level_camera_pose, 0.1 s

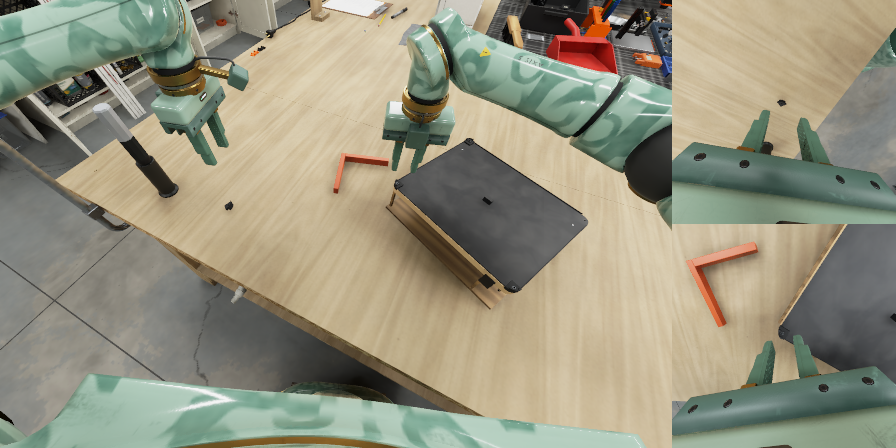R 140 376 390, 0 100 0, 99 0 -16, 27. L -225 330 382, 0 100 0, -22 0 -98, 40. Base. Camera 1277, 0 84 55, 100 0 0
R535594347500600500599500484027 L444582345500600500478500402040 B500500500

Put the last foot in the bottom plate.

L441592346500600500478500402040
